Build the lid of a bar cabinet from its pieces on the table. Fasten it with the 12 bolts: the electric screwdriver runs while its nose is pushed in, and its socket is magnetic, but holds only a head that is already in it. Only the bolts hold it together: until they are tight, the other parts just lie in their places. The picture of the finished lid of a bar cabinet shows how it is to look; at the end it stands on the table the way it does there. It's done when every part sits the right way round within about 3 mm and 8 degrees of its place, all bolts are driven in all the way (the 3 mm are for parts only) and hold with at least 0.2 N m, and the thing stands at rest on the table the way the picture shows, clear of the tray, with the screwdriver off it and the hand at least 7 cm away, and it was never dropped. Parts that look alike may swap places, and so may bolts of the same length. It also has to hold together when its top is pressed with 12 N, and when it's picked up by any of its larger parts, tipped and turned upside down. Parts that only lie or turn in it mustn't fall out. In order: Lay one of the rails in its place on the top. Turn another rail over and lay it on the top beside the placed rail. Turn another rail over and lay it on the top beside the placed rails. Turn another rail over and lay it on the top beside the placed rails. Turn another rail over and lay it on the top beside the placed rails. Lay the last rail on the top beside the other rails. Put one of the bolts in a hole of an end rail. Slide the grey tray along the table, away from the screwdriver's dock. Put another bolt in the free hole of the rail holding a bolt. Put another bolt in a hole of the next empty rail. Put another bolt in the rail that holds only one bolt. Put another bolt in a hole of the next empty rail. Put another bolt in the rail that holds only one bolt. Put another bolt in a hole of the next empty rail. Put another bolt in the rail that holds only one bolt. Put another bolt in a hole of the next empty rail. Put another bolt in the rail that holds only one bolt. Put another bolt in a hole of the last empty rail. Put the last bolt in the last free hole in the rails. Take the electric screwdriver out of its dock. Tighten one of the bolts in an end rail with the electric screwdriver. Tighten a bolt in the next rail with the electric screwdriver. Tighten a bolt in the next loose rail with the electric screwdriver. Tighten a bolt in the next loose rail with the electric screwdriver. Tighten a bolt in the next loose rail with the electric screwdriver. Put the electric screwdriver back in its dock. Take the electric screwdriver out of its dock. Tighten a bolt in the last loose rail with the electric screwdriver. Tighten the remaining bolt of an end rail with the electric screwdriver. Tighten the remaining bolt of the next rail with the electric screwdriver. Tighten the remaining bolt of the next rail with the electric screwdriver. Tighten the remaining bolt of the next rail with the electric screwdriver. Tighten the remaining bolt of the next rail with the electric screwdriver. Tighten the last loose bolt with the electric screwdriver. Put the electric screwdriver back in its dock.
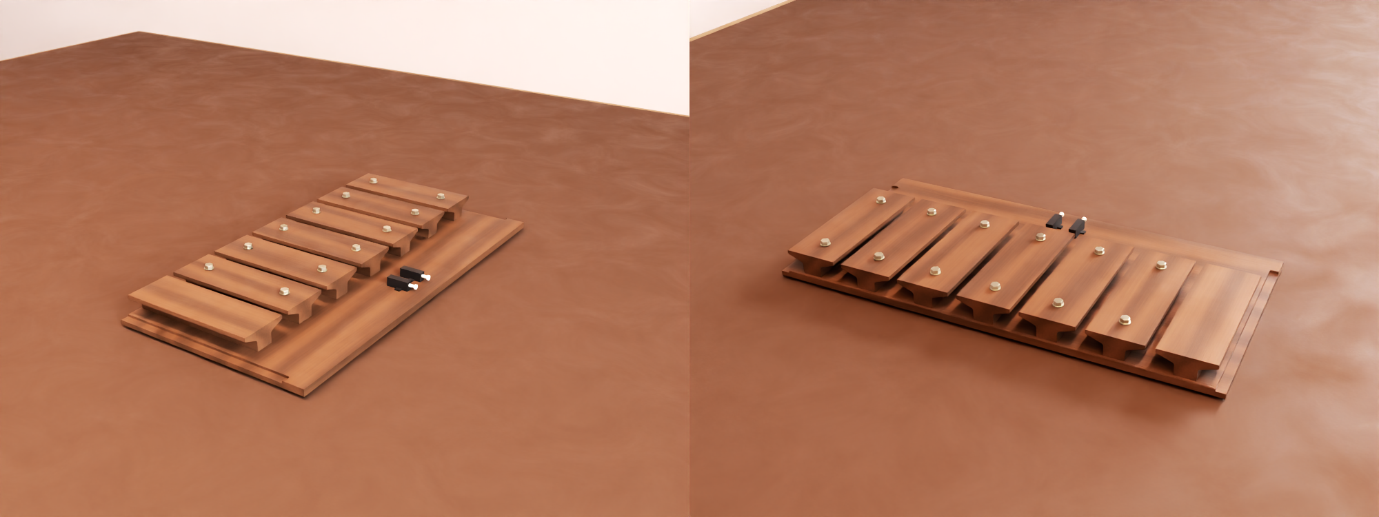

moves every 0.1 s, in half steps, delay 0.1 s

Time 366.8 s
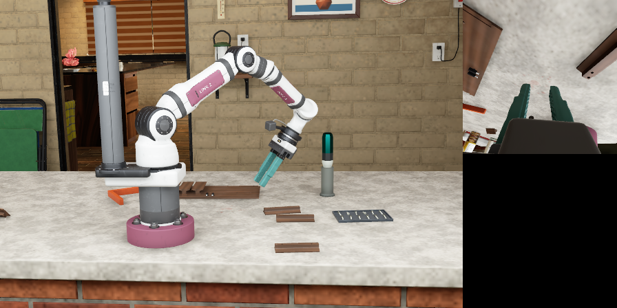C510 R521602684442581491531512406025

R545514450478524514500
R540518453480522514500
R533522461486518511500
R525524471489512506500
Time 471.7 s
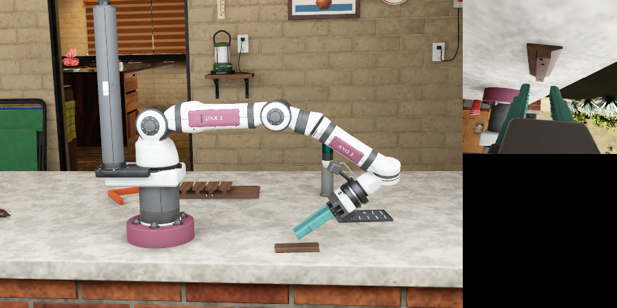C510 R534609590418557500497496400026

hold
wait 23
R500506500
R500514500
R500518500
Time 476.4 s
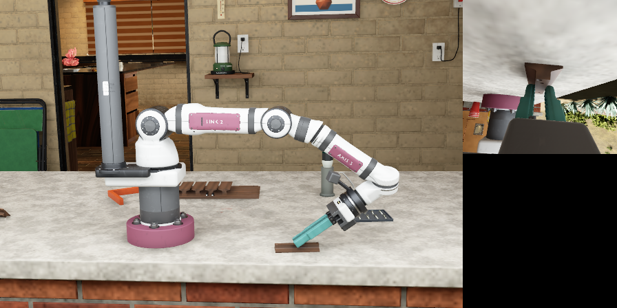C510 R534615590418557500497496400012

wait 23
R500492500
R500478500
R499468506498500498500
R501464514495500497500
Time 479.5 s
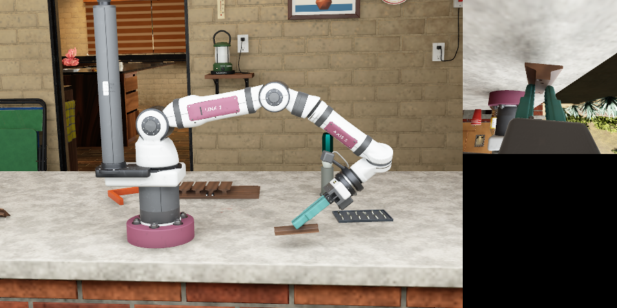C510 R534604598423563495495485401012

R497486560480508480500
R496488564479508478500
R497488568479508478500
R500488571479508476500
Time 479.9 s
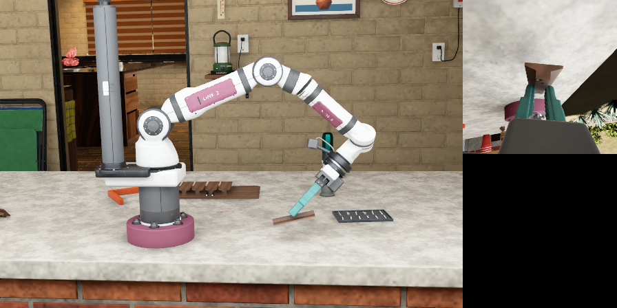C510 R533602611433573487487471405012

R499488576480508473500
R497490578480508471500
R497492578482508471500
R497494578484508471500
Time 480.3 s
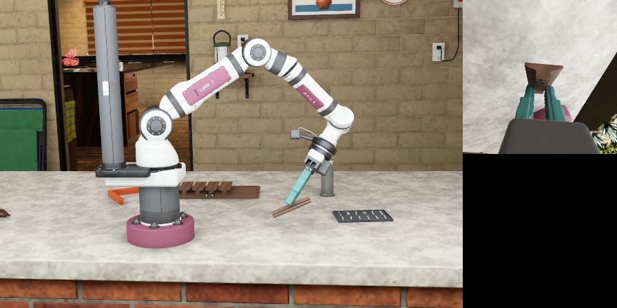C510 R533599627449583477475460412012

R497496578484508469500
R495496578486508468500
R493496577488508468500
R494494575490508467500
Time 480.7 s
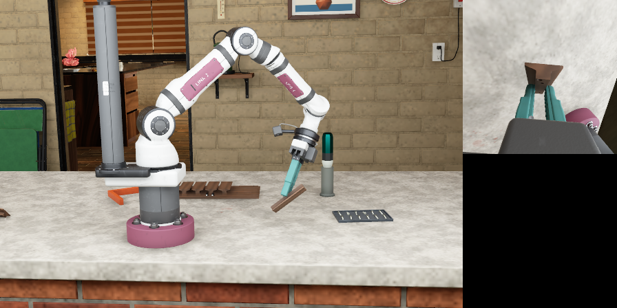C510 R532599644467589469461457418012

R496494572490508467500
R495496570491508467500
R495502570493508467500
R496504572493508467500
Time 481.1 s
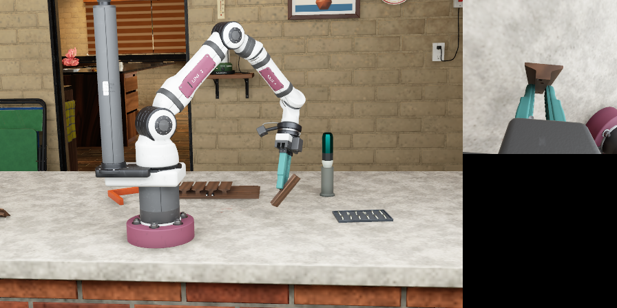C510 R531598659488592463447462424012

R496504574495508466500
R497502576497508464500
R497506576499508464500
R497510578499506464500
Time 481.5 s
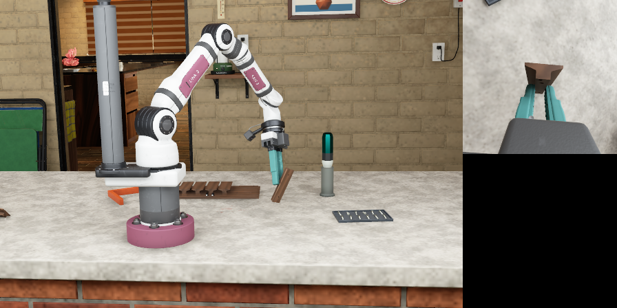C510 R530599675510591459434475429012

R497512578501506463500
R497510578503506463500
R499510569504506467500
R501512559505506473500
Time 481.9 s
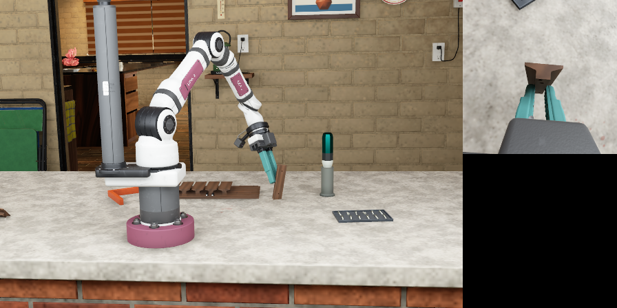C510 R529602691531585458427493432012

R502514542504504479500
R501516526502502487500
R500518512501500494500
R501516504
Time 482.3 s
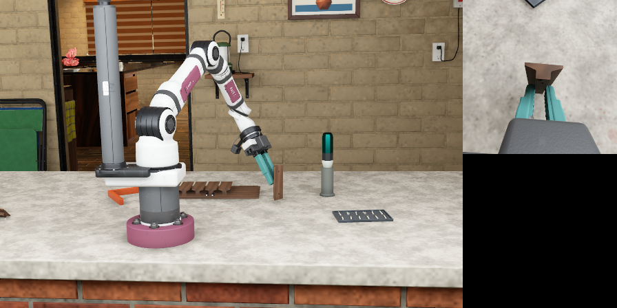C510 R529605697539582458425502434012

R500514502
R500512500
R500510498
hold
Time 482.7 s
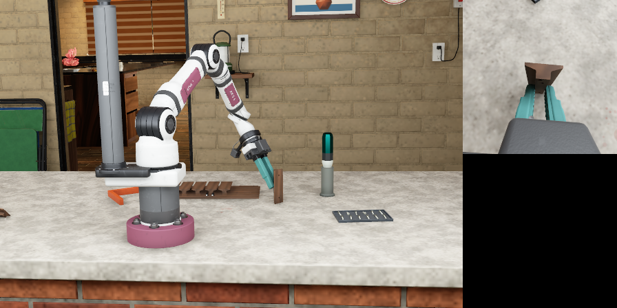C510 R529608697539582459425503434012

R500500500
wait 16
R500500500500500500539
hold
hold
hold
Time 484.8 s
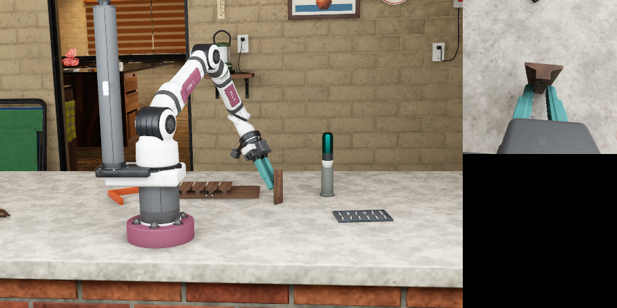C510 R529608697539582459425502434031

hold
hold
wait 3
R502500498502500502500
R502500498505500503500
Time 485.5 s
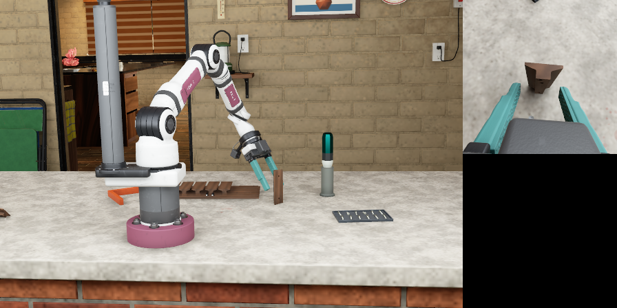C510 R529608697539582459425502434051

R502500500505500505500
R502498500508500509500
R502498500513500514500
R502498500518500519500
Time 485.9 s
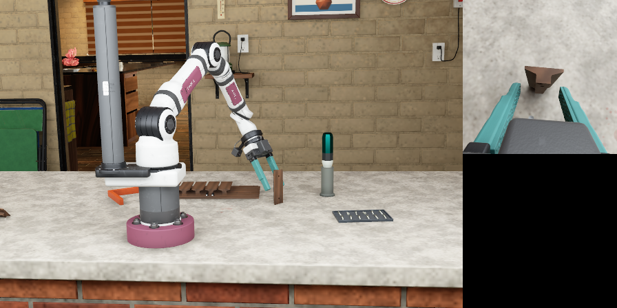C510 R530608697535586463425502434051

R502496498523500522500
R502496498525500526500
R504496497528500527500
R504498497528500527500
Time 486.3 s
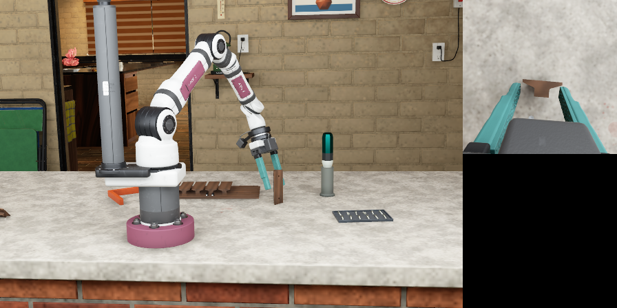C510 R530607697520596479425501434051

R504498497527500525500
R504496497525500526500
R504496497525500526500
R504498497525500526500
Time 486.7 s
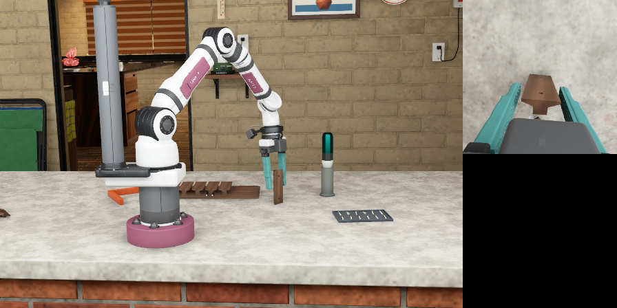C510 R530607696501600498425500434051

R504500497525500526500
R504500497525500526500
R504500497527500525500
R502500498528500527500
